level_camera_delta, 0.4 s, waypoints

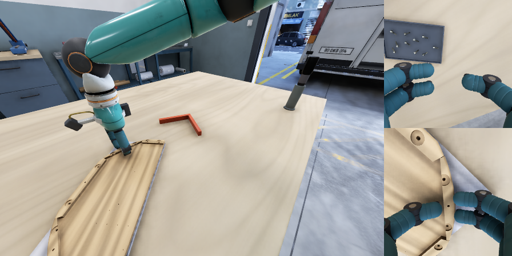R -203 273 271, -2 100 -1, -66 -1 75, 12, tips 0 -15 130, 12 14 131, -12 14 131. L -411 142 -121, 0 100 0, 97 0 23, 30, tips 0 24 130, 12 -23 131, -12 -23 131. Base. Head -46 36. Camera 292, 0 59 81, 100 0 0

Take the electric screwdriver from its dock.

R499472501500500500512t500495500i500505500m500505500 L500500500t500500500i500500500m500500500 E501500
